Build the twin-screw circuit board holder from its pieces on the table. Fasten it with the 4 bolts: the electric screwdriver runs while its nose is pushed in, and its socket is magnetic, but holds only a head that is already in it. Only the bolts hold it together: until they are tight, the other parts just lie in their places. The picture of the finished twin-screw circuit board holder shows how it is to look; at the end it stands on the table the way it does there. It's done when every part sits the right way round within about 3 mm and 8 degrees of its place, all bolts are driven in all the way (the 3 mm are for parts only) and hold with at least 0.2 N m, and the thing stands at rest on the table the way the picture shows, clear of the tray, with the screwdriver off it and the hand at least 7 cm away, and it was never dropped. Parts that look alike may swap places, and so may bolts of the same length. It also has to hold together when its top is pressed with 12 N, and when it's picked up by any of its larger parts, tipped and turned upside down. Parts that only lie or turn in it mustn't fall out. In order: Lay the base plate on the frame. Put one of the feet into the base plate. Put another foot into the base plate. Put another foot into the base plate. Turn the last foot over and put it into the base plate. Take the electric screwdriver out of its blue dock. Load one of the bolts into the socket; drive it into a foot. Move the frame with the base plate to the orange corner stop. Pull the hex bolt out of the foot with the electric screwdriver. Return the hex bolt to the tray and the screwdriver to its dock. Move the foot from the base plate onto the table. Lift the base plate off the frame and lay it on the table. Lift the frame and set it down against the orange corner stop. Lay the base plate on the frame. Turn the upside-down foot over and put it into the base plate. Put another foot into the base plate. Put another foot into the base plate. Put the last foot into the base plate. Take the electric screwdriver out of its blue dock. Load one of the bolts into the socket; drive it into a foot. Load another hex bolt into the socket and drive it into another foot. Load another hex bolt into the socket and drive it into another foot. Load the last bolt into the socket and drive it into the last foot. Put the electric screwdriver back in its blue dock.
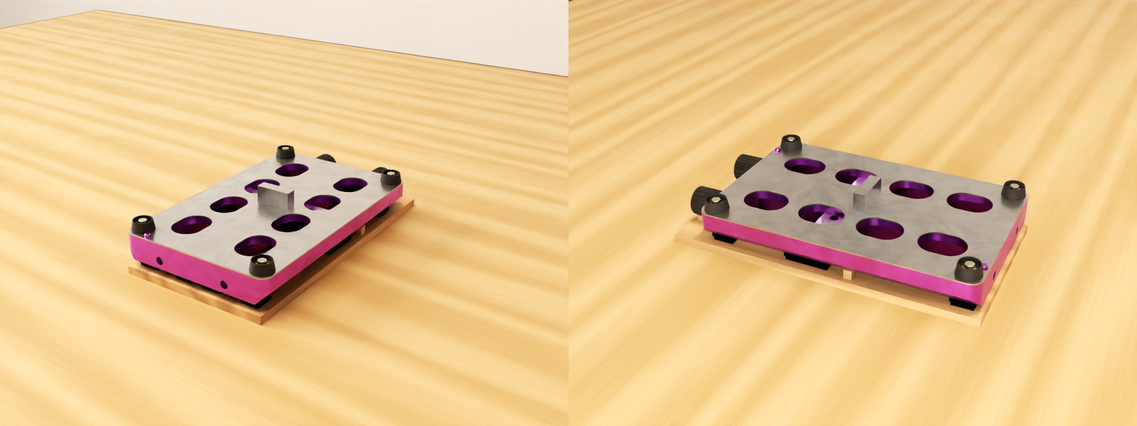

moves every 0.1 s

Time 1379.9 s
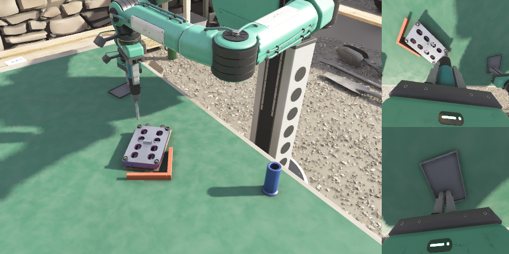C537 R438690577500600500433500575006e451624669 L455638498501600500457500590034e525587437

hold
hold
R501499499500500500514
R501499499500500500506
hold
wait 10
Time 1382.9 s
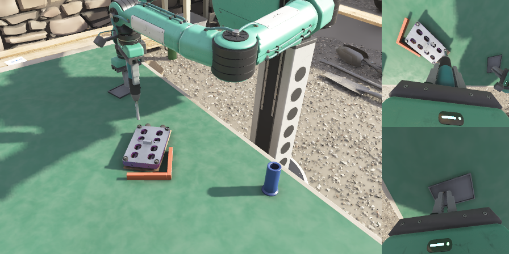C537 R435686575499600500428500430009e446618667 L455638498501600500457500590034e525587437

R499498499500462500500
R500498498500462500500
R500499498500463500500
R500499498500463500500
R499498498500462500500
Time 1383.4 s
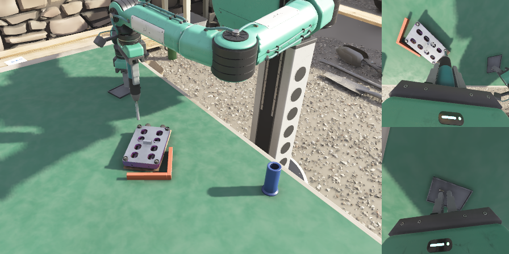C537 R434686574500600500489500401009e444616666 L455638498501600500457500590034e525587437

R499498498500462500500
R500499498500462500500
R500499498500463500500
R500499498500466500500
R500499498500470500500
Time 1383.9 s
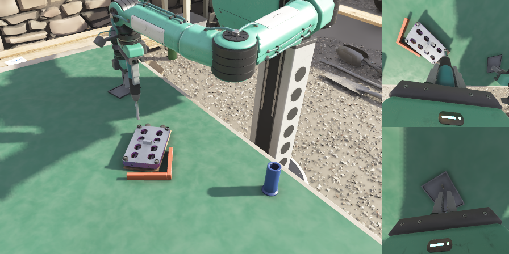C537 R434686573500600500553500415009e443614665 L455638498501600500457500590034e525587437

R500499499500478500500
R501499499500487500500
R501499500500494500500
hold
hold
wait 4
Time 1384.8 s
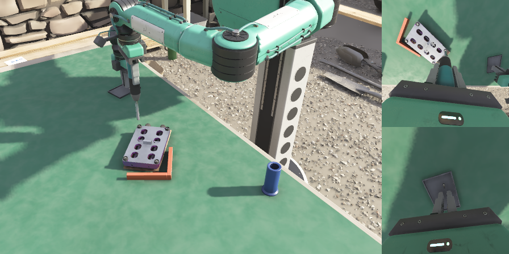C537 R433686573500600500567499426009e442614664 L455638498501600500457500590034e525587437

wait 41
R502499500
R504500501500501501500
R505501503500502501500
R505502503
R504502503500501500500
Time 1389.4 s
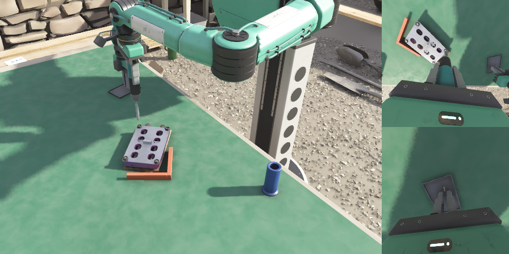C537 R435687574500600500565500424009e443614665 L455638498501600500457500590034e525587437

R503503502500501500500
R502503502
R502504501500501500500
R501504501
R501504500
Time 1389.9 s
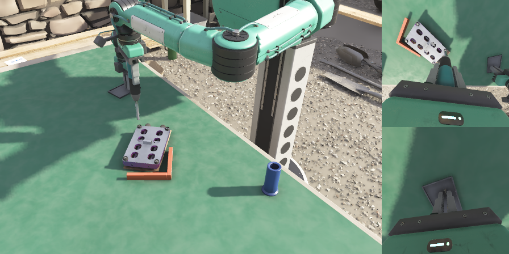C537 R435690575500600500564500423009e444614666 L455638498501600500457500590034e525587437

R502503500
R502503500
R501503500
R501499500
hold
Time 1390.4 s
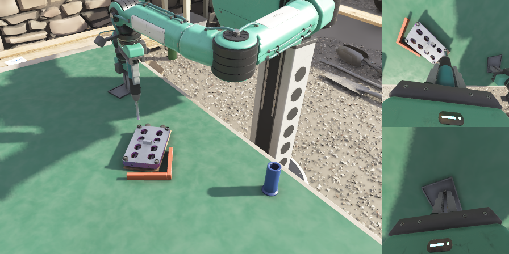C537 R435690575500600500564500423009e444615666 L455638498501600500457500590034e525587437

hold
hold
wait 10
R502499500500500500491
hold
hold
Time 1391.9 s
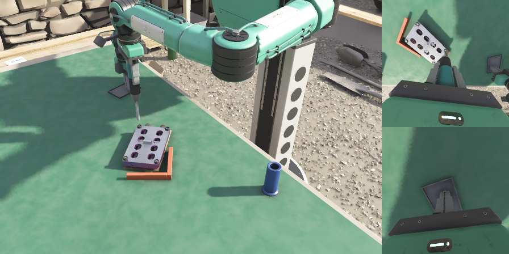C537 R435690575500600500564500423001e444615666 L455638498501600500457500590034e525587437

hold
hold
hold
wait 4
R501497500 L502497500
R501488499 L503491500
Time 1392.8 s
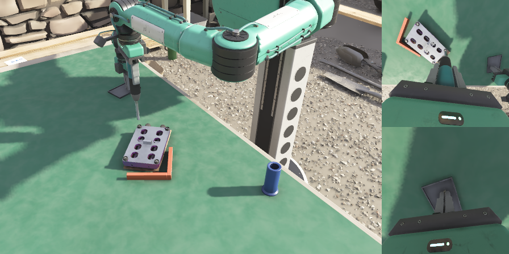C537 R435690575500600500564500423002e444615666 L455638498501600500457500590034e525587437

R502478499500501500500 L505483502
R506467496496506498500 L513479512
R509462493492513496500 L521479524
R513471487487521491500 L525479531
R515484480483526487500 L526480533
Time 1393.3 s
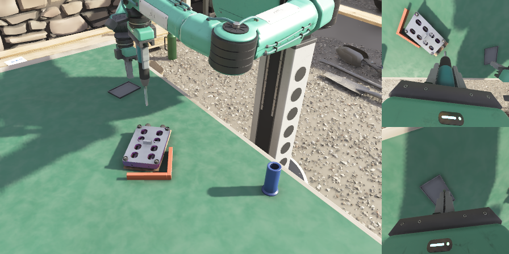C537 R439675571507599485544483412002e445609670 L464628508500600500457500590034e524583438

R518493476482529484500 L526480534e491489509
R521495475483529482500 L527482534
R523496474483528479500 L526487531
R523496474484527477500 L522495525
R523496474486526475500 L514502515
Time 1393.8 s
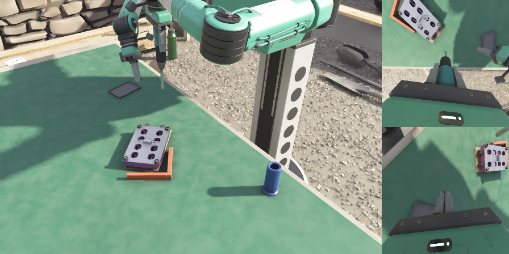C537 R450672558524583450485452414002e449609675 L476622524501600500457500590034e520579443

R523497474487524473500 L507507506
R523498473487522472500 L503506501
R523497474488521471500
R525496474489519469500
R525495474489516467500
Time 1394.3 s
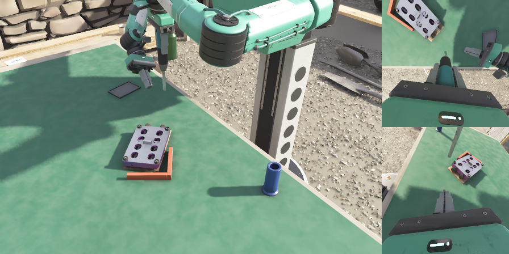C537 R462671544537552423431461440002e453617676 L476625525501600500457500590034e519581443

R525494473490514466500
R525494472491512466500
R525494470492509469500
R525494469494506474500
R519496474497503485500e504527481
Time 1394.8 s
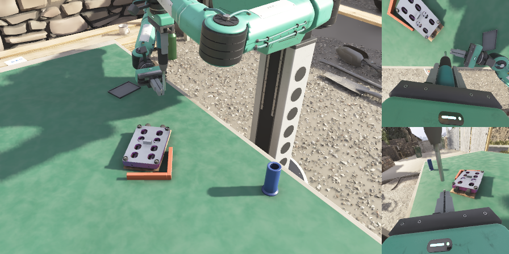C537 R475669529543518411410499457002e460637669 L476625525501600500457500590034e519580443

R512498481498501495500
R506499490
R503499497500500500500
hold
hold
R501499500
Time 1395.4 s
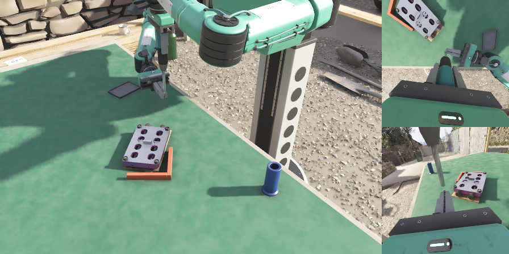C537 R476668525543517411410500457002e460641665 L476625525501600500457500590034e519581443

hold
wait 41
R502496501
R502494501
R501494501
R501495500
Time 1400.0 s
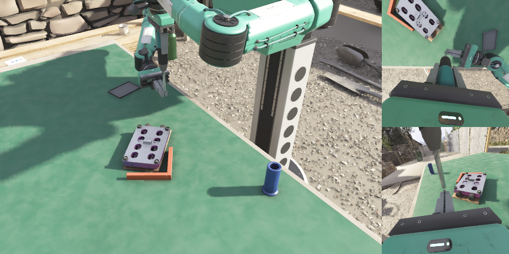C537 R476667526543517411410500457002e460640665 L476625525501600500457500590034e519581443

R501494500
R501494499
R501494499
R501500500
hold
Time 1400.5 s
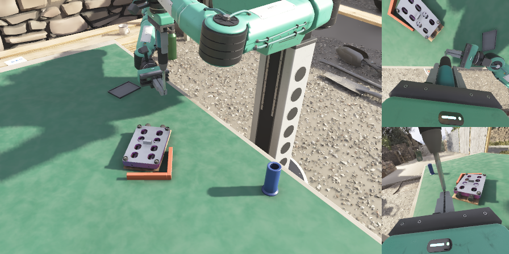C537 R476666525543517411410500457002e459639665 L476624525501600500457500590034e519580443

hold
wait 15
R502498499
R502497498
R502497498
R502498498
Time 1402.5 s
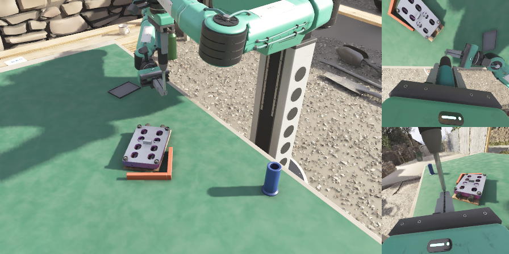C537 R476666525543517411410500457002e459639665 L476624525501600500457500590034e519581443

R502497498
R502497497
hold
R502498498
R502498498
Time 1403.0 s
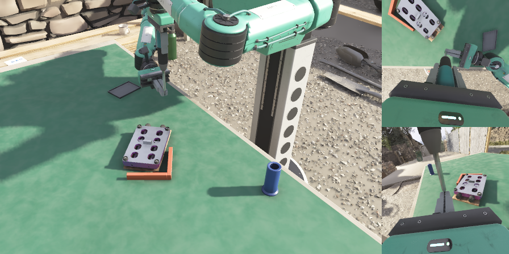C537 R477665524543517411410500457002e458639664 L476624525501600500457501590034e519580443

hold
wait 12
R501498500
R501498501
R501498501
hold
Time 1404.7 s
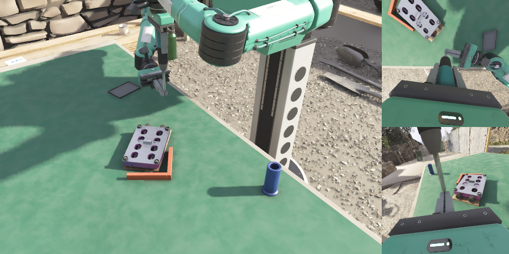C537 R477665524543517411410500457002e458639664 L476624525501600500457501590034e519580443

R501496500
R501495500
R501494500
R502494500
hold
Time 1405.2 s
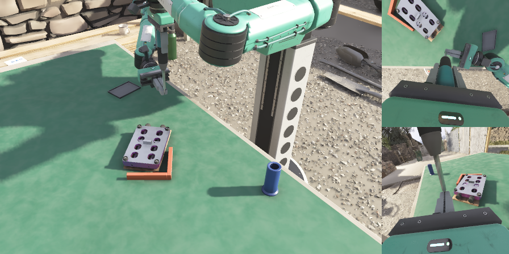C537 R477664525542517411410500457002e458638665 L476624525501600500457500590034e519580443

hold
hold
hold
hold
hold
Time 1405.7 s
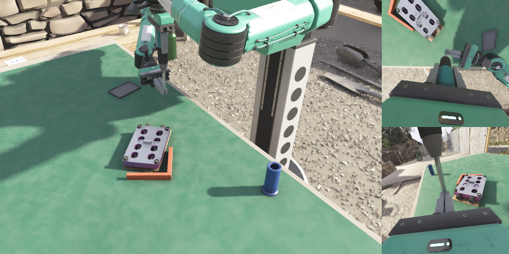C537 R477664524542517411410500457001e458638665 L476624525501600500457500590034e519580443

R502501499
R502503499
hold
R502501500
hold
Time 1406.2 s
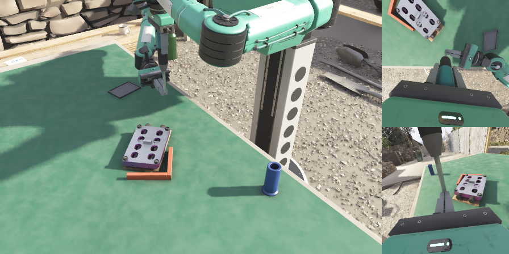C537 R477665524543517411410500457001e458639665 L476625525501600500457501590034e519581443

hold
hold
hold
hold
hold
hold
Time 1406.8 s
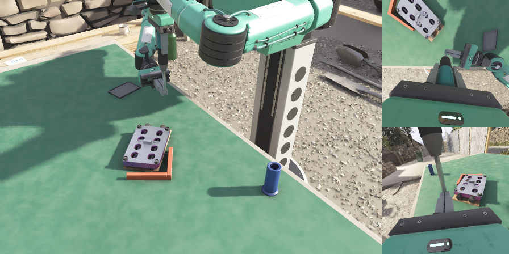C537 R477665524543516411410500457002e459639665 L476625525501600500457501590034e519581443

hold
hold
hold
R501500500
R501501500
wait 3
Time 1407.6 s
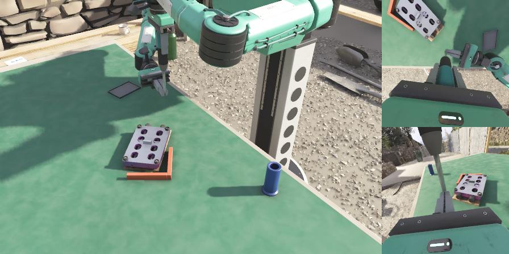C537 R477665524543517411410500457002e459640665 L476625525501600500457500590034e519581443

hold
hold
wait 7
R501500500
R501501500
hold
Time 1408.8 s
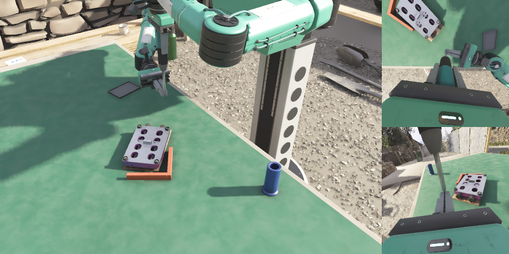C537 R477666524543517411410500457002e459640665 L476625525501600500457500590034e519581443

hold
hold
hold
hold
hold
hold
hold
hold
hold
hold
hold
R501500500
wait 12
R502501500
R502503500
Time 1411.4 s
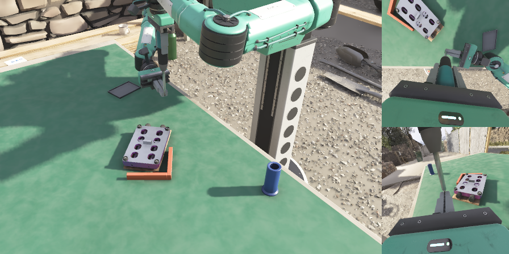C537 R477666524543517411410500457002e459640665 L476625525501600500457500590034e519581443

R501504501
R500504502
hold
R501501500
R501500500
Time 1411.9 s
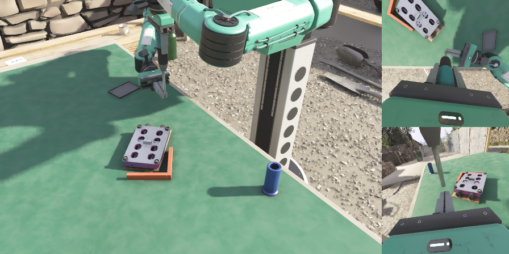C537 R477668525543517411410500457002e460641665 L476625525501600500457500590034e519581443

hold
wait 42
R501498500
R501496500
R501494500
R501493500
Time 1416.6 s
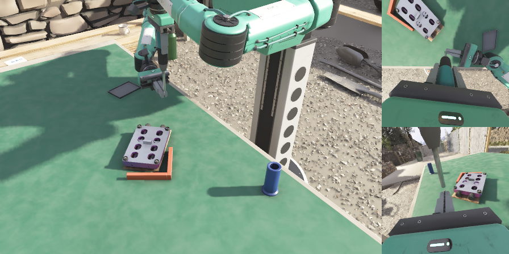C537 R476667525542517411410500457002e460640665 L476625525501600500457500590034e519581443

R501493500
R502493500
R502494500
R501499500
hold
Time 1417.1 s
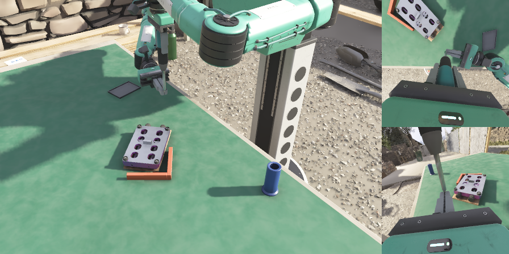C537 R476665525543517411410500457002e459639665 L476624525501600500457500590034e519581443

hold
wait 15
R502498499
R502497498
hold
R501498498
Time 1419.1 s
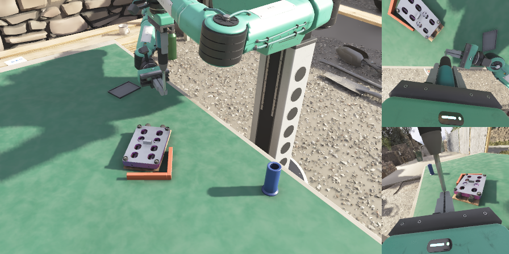C537 R476665525543517411410500457002e459639665 L476624525501600500457500590034e519581443

hold
R502499498
R503498498
hold
R502499498
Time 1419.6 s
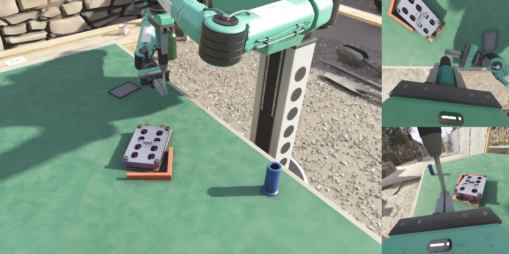C537 R477665524543517411410500457002e458639664 L476625525501600500457501590034e519581443

R502500498
R502500498
hold
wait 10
R501499500
R501499502
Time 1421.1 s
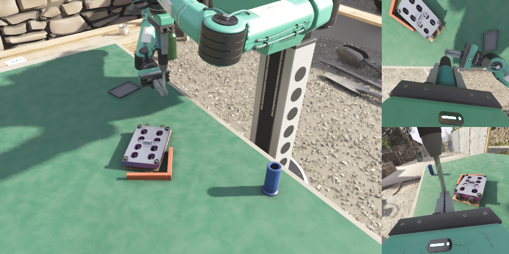C537 R477665524543516411410500457002e458640664 L476625525501600499457501590034e519580444

R501500503
hold
R501501501
hold
R501500500
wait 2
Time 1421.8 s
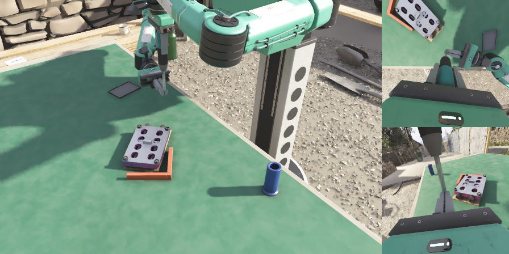C537 R477665525543516411410500457002e459640665 L476625525501600500457500590034e519581443

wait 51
R502499500
hold
R501498500
hold
hold
hold
hold
hold
hold
hold
hold
hold
hold
hold
hold
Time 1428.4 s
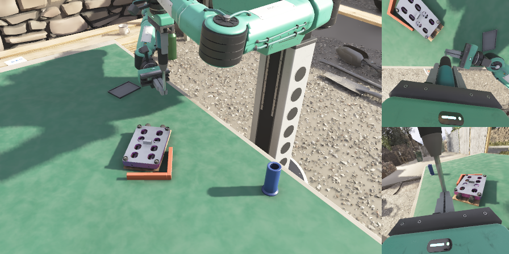C537 R477665525543517411410500457002e459639665 L476625525501600500457500590034e519581443

R501499500500500500514
R501500500500500500512
hold
hold
hold
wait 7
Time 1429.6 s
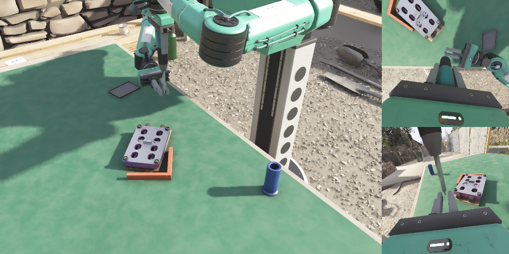C537 R477665525543517411410501457014e459639665 L476625525501600500457500590034e519581443

hold
hold
hold
hold
hold
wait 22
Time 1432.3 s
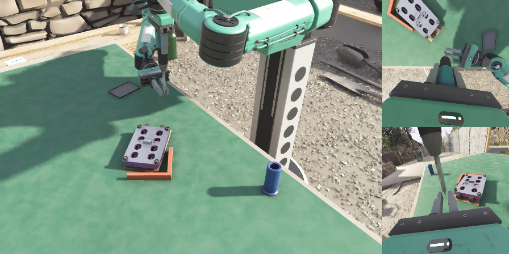C537 R477665525543517411410501457014e459639665 L476625525501600500457500590034e519581443

hold
hold
hold
hold
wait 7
R499499505 L502493498
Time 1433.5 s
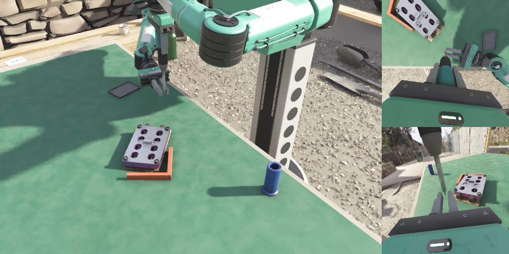C537 R477665525543517411410500457014e459639665 L476625525501600500457500590034e519581443

R495498514 L503484495
R489499523503500502500 L504489483
R484500530507500504500 L505505466
R479499532513500507500 L505519452
R478498530519499509500 L505524448
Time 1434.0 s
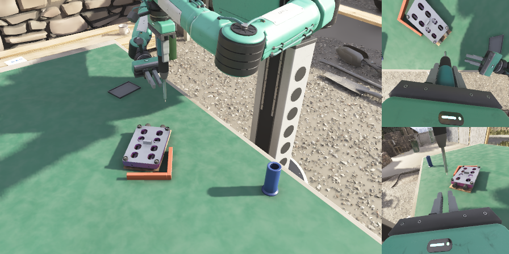C537 R468665539541532414410500457014e457627674 L478627509501600500457500590034e528582435

R478497530522499510500 L506524453
R478497533522500510500 L506525459
R479497533522500511500 L505522472
R479497531522500511500 L503518488
R482498525519500509500 L501510498
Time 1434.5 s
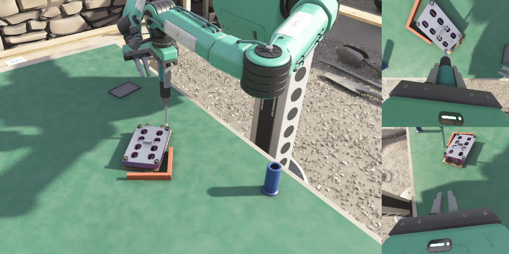C537 R456664555531569435410500457014e451604680 L480639494501600501457500590034e541590425

R487498518513500506500 L501504500
R493499510508500504500
hold
R501499500
hold
hold
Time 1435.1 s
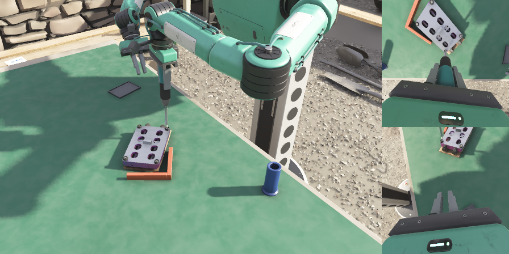C537 R453664559528577442410500457014e451601681 L480640494501600500457500590034e541591425

hold
hold
hold
hold
hold
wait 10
